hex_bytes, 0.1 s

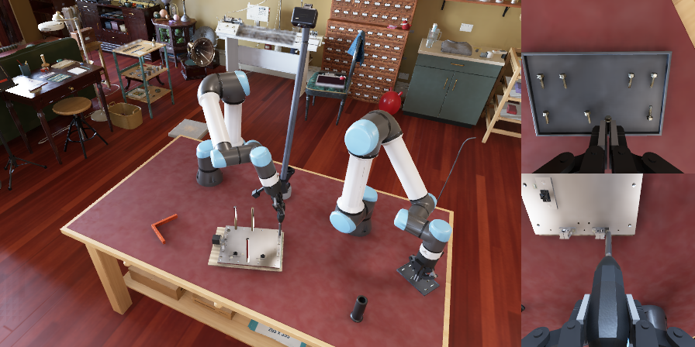R 107 1028 1102, 34 94 -4, 9 1 100, 32. L 673 1206 887, 0 100 0, 50 0 -86, 2. Camera 1252, 1 61 79, 100 -2 0

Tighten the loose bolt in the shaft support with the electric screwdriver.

8047F47FE800800800BD3800800800800800800FFF
